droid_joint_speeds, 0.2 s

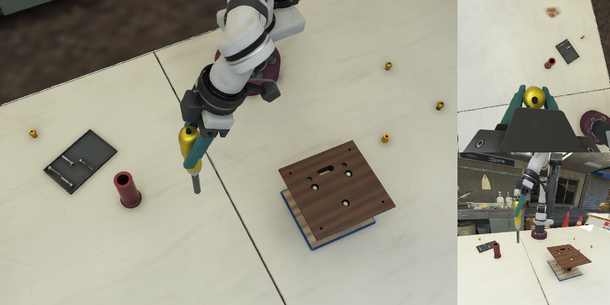R joints 29 20 78 -48 92 51, 340 -289 328, -8 -36 -93, -97 23 0, 35. Camera 719 -395 1005, -45 21 -87, 43 90 0

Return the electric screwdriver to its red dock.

[0.52, 0.01, 0.08, 0.13, -0.27, -0.19, 1.00]
